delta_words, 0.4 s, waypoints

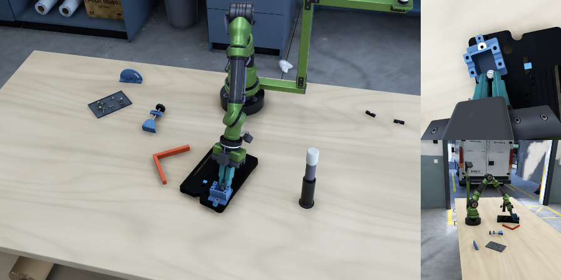R -16 1237 1073, -16 92 -35, -85 5 52, 11. Camera 1287, -4 70 71, 100 5 0

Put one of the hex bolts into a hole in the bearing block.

R left 5 down 2 near 1 tipnear 1 cw 1 tipleft 1 close 11
